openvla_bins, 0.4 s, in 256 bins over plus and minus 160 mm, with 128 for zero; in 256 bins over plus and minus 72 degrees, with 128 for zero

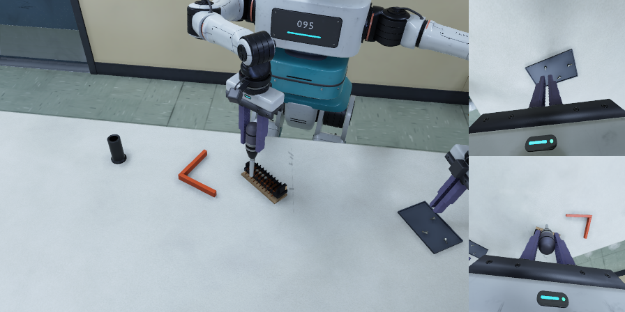R 44 -34 1054, 0 71 71, -77 -45 45, 35. L 539 133 1141, -25 71 66, 16 70 -70, 8. Base. Camera 961, 0 -71 -70

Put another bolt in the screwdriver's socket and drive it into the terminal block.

128 128 128 128 128 128 51 128 130 131 128 127 128 18 128 128 128
